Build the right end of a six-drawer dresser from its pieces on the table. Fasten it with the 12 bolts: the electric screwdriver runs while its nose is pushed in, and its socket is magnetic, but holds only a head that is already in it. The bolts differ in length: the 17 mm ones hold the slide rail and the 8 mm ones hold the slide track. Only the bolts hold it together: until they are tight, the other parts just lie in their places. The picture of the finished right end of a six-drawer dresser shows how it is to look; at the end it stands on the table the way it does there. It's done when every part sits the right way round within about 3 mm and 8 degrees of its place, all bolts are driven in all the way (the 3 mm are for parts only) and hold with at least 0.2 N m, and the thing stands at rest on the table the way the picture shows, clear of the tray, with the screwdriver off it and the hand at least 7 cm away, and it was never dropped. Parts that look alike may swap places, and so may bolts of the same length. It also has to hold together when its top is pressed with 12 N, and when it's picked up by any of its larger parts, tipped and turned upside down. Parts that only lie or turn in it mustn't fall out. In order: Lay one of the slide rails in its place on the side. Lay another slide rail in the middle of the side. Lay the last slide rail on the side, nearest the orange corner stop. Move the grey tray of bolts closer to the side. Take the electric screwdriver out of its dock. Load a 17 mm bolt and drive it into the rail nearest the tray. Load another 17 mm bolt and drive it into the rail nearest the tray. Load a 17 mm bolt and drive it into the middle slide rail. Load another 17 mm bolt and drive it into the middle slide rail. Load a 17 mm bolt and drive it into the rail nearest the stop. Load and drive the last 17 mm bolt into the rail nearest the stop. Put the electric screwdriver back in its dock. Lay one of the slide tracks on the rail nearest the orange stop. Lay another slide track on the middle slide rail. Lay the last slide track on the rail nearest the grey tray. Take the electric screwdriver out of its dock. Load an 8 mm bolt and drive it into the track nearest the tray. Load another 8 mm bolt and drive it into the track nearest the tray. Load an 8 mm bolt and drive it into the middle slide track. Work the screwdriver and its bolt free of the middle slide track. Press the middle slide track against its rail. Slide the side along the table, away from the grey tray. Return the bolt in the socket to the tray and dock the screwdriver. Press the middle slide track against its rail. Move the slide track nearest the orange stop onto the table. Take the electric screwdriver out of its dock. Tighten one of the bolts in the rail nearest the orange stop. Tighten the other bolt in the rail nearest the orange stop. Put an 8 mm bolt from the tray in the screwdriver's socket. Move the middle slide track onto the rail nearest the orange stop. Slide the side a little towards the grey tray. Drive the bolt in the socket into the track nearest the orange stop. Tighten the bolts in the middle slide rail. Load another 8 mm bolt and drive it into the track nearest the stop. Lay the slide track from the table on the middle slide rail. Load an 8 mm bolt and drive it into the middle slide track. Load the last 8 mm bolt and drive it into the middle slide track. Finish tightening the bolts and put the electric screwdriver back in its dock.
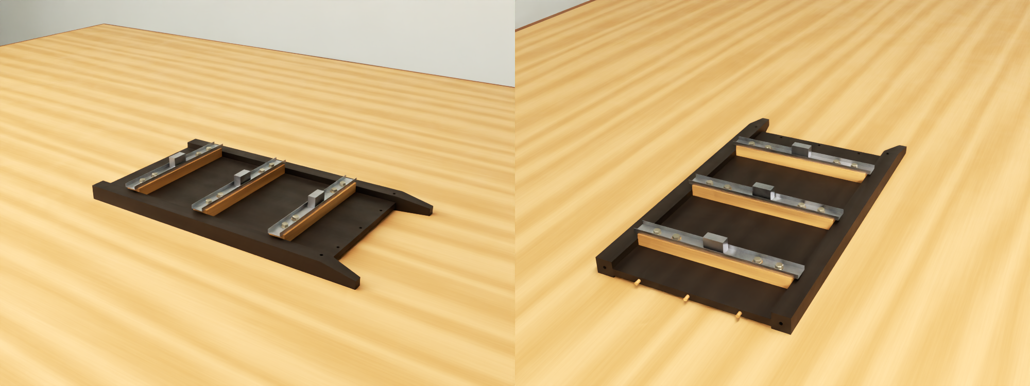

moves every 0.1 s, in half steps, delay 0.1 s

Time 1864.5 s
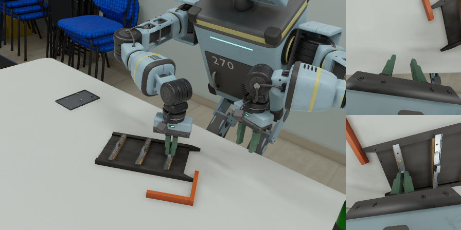C530 R507668481500600500402500519007e466604546 L561649469501600500441500580040e635591446

hold
R501500502
hold
hold
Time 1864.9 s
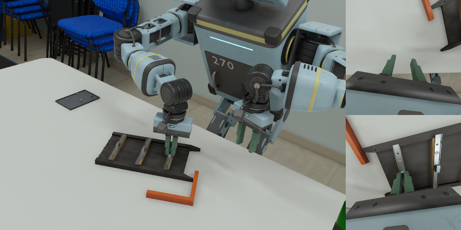C530 R507669481500600500402500519007e466604546 L561649469501600500441500580040e635591446

hold
R501498502
hold
hold
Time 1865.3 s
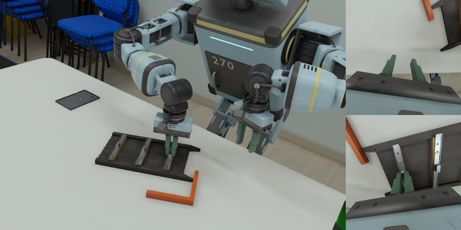C530 R507669482500600500402500519007e466605546 L561649469501600500441500580040e635591446

hold
hold
hold
hold
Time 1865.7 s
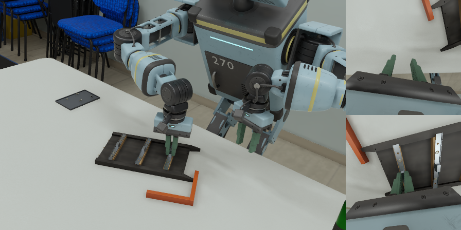C530 R507669482500600500402500519007e466605546 L561649469501600500441500580040e635591446

hold
hold
hold
hold
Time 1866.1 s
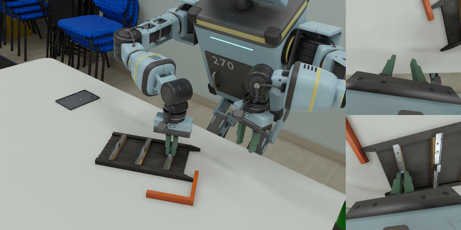C530 R507669482500600500402500519007e466604546 L561649469501600500441500580040e635591446

hold
hold
hold
hold
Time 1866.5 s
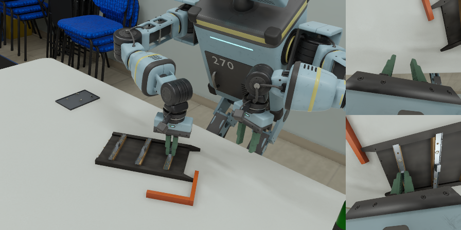C530 R507669482500600500402500519007e466604546 L561649469501600500441500580040e635591446

hold
hold
hold
hold
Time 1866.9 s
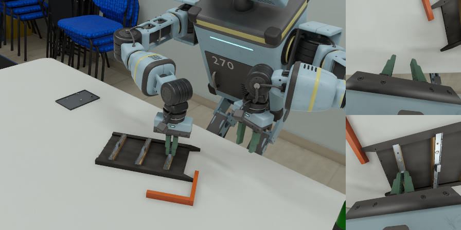C530 R507669482500600500402500519007e466604546 L561649469501600500441500580040e635591446

hold
hold
hold
hold
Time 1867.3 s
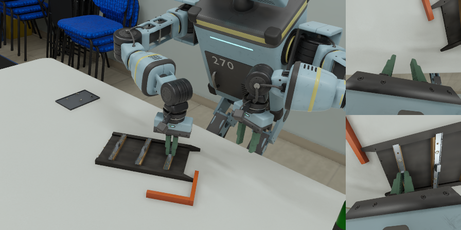C530 R507669482500600500402500519007e466604546 L561649469501600500441500580040e635591446

hold
hold
hold
hold
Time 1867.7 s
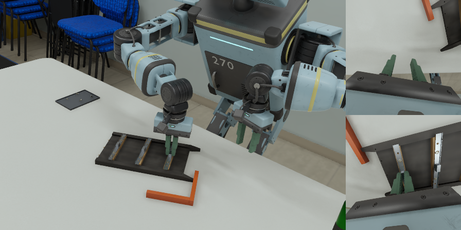C530 R507669482500600500402500519007e466604546 L561649469501600500441500580040e635591446

hold
hold
hold
hold
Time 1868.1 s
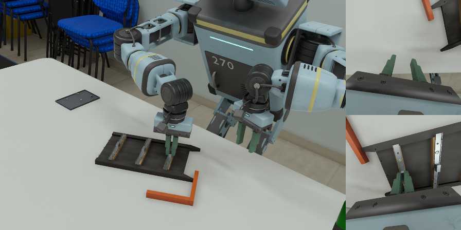C530 R507669482500600500402500519007e466604546 L561649469501600500441500580040e635591446

hold
hold
hold
hold
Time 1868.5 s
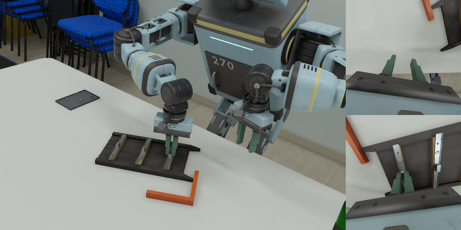C530 R507669482500600500402500519007e466604546 L561649469501600500441500580040e635591446

hold
hold
hold
hold
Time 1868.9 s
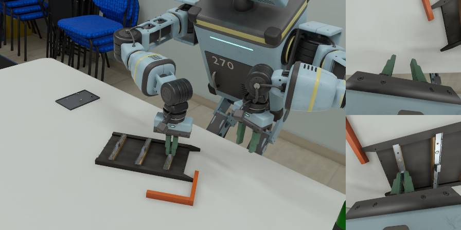C530 R507669482500600500402500519007e466604546 L561649469501600500441500580040e635591446

hold
hold
hold
hold
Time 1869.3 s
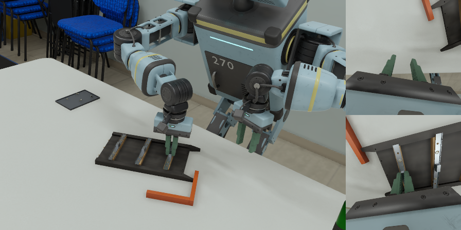C530 R507669482500600500402500519007e466604546 L561649469501600500441500580040e635591446

hold
hold
hold
hold
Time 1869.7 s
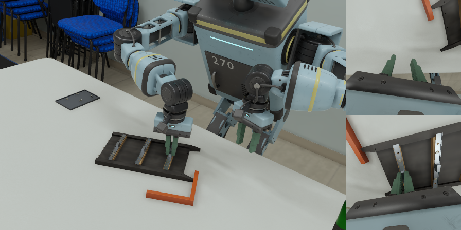C530 R507669482500600500402500519007e466604546 L561649469501600500441500580040e635591446

hold
hold
hold
hold
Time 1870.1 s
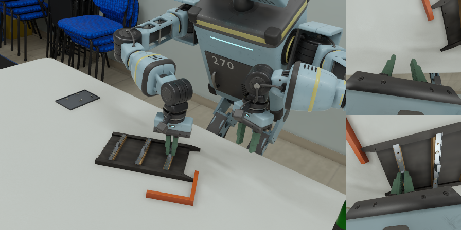C530 R507669482500600500402500519007e466604546 L561649469501600500441500580040e635591446

hold
hold
hold
hold
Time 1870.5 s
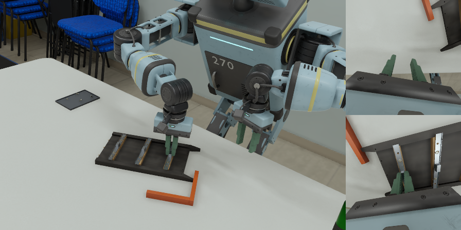C530 R507669482500600500402500519007e466604546 L561649469501600500441500580040e635591446

R502498499
R503498498
hold
hold
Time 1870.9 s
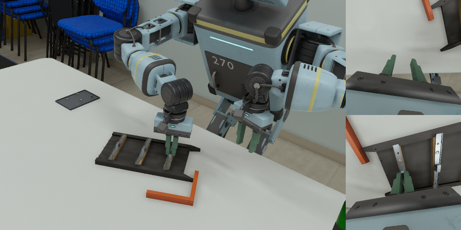C530 R507669481500600500402500519007e466604546 L561649469501600500441500580040e635591446

hold
hold
hold
hold
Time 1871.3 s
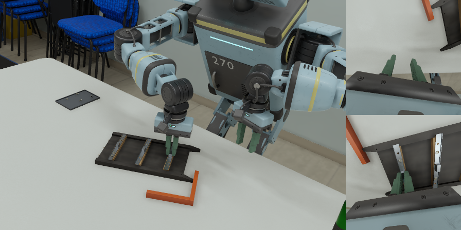C530 R507668481500600500402500519007e466604545 L561649469501600500441500580040e635591446

hold
hold
hold
hold
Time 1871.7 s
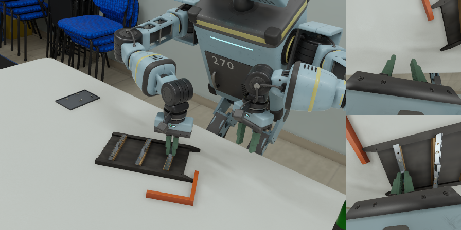C530 R507668481500600500402500519007e466604545 L561649469501600500441500580040e635591446

hold
hold
hold
hold
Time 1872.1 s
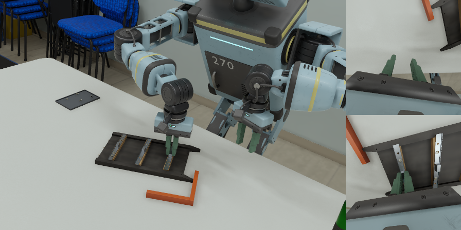C530 R507668481500600500402500519007e466604545 L561649469501600500441500580040e635591446

hold
hold
hold
hold
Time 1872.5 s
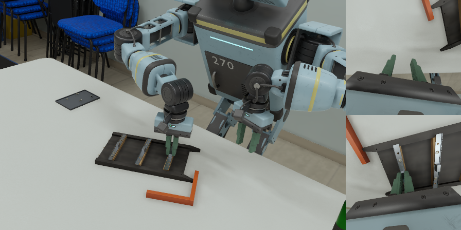C530 R507668481500600500402500519007e466604545 L561649469501600500441500580040e635591446

hold
hold
hold
hold
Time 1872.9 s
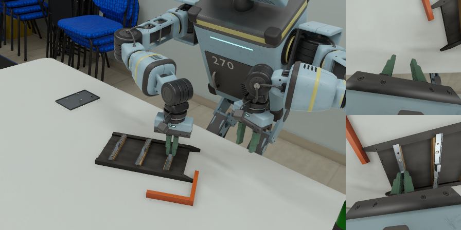C530 R507668481500600500402500519007e466604545 L561649469501600500441500580040e635591446

hold
hold
hold
hold
